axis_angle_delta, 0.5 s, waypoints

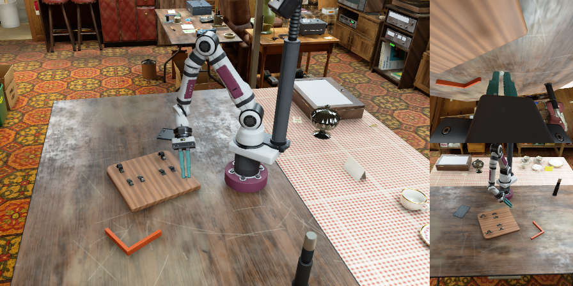R 206 -146 92, 51 43 -74, -50 85 15, 8. Camera 1142 506 932, -74 -42 -52, -51 86 3

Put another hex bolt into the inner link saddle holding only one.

position: -6.5 -3.0 -1.5; rotation: -0.45 0.70 0.55 34.6; gripper: 0.0
